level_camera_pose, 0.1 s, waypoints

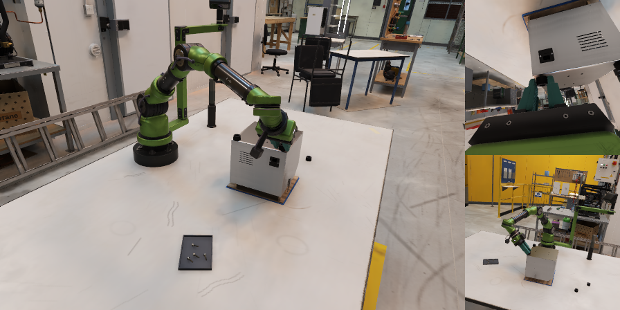R 161 362 813, 33 70 63, -88 0 47, 22. Camera 563, 2 45 90, 100 -5 0
R540591453533570563412500547022

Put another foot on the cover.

R540592453534571562411501547016
